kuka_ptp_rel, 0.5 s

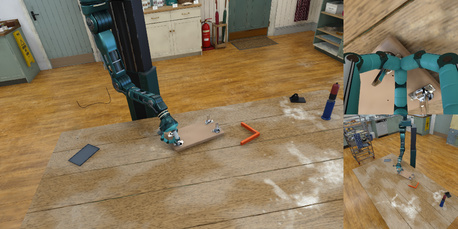R joints -82 5 83 -14 -38 -159, 158 433 38, 5 21 -98, -34 -92 -21, 0, tips 0 -8 136, 7 4 136, -8 4 136. Torso joints 755. Base. Camera 907 1019 870, -66 -50 -56, -54 83 -11

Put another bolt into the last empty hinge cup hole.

PTP_REL {A1 -0.08, A2 0.04, A3 -0.52, A4 -0.24, A5 0.43, A6 0.29}
GRIP(0.0)
